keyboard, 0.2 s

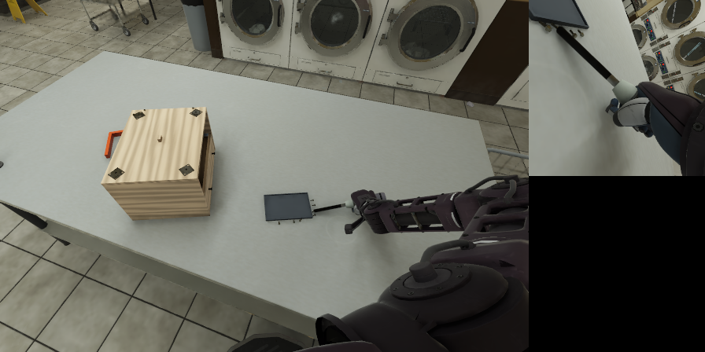R 300 692 414, 30 94 15, -18 -10 98, 0, tips 30 53 86, 16 30 59, 4 29 59, -7 25 55, -18 24 54. Base. Head -26 51. Camera 699, 0 78 62, 100 0 0

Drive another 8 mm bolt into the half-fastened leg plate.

> w4 i3 q2 middle 0 1 0 ring 0 1 0
